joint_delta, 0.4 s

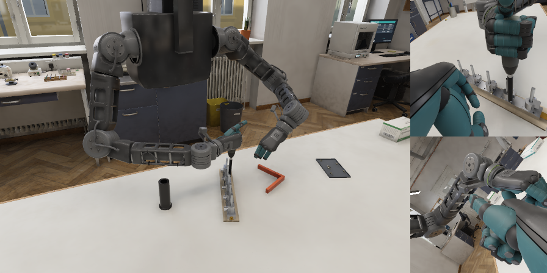R joints 12 22 -53 101 113 -52 0, 261 127 222, -78 63 0, 63 78 1, 0, tips 65 96 80, 22 33 67, 5 31 60, -11 32 65. L joints 14 54 -35 110 90 -68 -33, 368 181 131, -35 -14 -93, -37 93 0, 1, tips 18 -35 106, 18 -59 108, 7 -43 74, -10 -40 66. Torso joints 416. Base. Camera 997 -493 685, -74 49 -46, 55 84 1

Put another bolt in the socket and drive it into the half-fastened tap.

R503498494492489503499500t499501500i500503495m500503497r500503496 Lt500500500i500500500m500500499r500500500
